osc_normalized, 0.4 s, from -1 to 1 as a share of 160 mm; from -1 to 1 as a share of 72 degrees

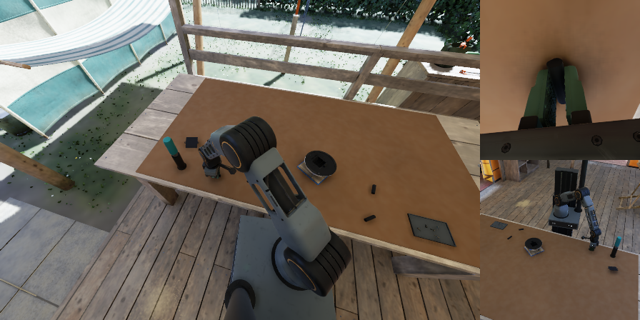R 388 354 17, 0 0 -100, -100 5 0, 13. Base. Head 8 56. Camera 10 176 736, 55 8 -83, 14 -99 0

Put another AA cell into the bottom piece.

[0.002, -0.011, 0.093, 0.000, 0.000, 0.000, 1.00, 0.000, 0.000, 0.000, 0.000, 0.000]
